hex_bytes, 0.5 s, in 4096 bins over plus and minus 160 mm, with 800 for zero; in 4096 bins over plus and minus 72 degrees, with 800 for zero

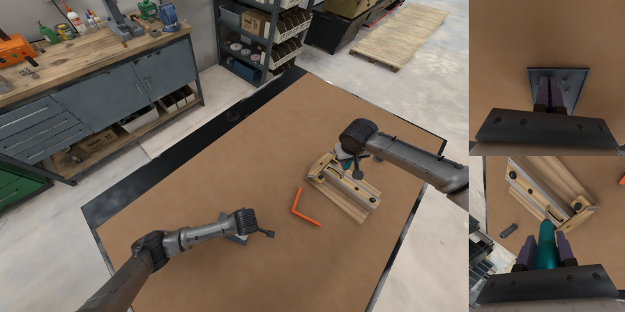R 443 536 293, 41 91 0, -91 41 0, 34. L 40 740 73, 0 100 1, -49 0 -87, 3. Base. Head 0 60. Camera 763, 0 87 50, 100 0 0

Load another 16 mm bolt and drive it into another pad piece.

800800800800800800FFF77762074D7FE800756F33800800800800800
